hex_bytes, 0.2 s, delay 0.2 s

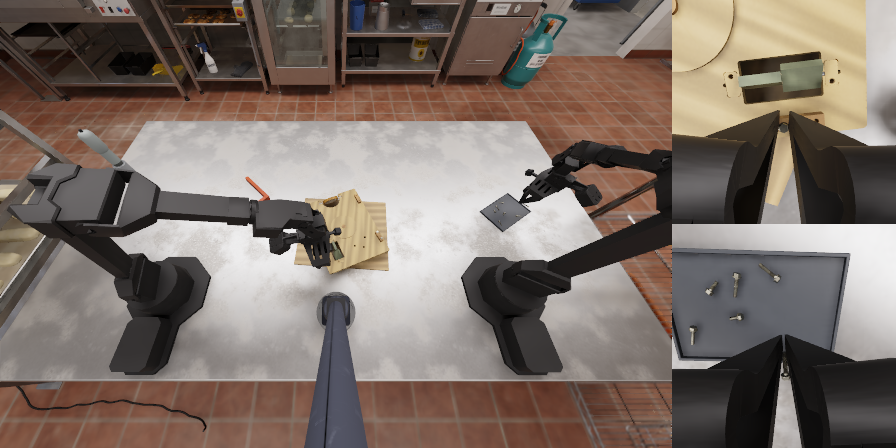R 612 594 429, 0 100 0, 80 0 60, 2. L -29 590 255, 19 98 5, 22 1 -98, 6. Head 0 60. Camera 1412, 0 87 50, 100 0 0

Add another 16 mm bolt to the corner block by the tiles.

800800800800800800FFF800800800800800800AE2800800
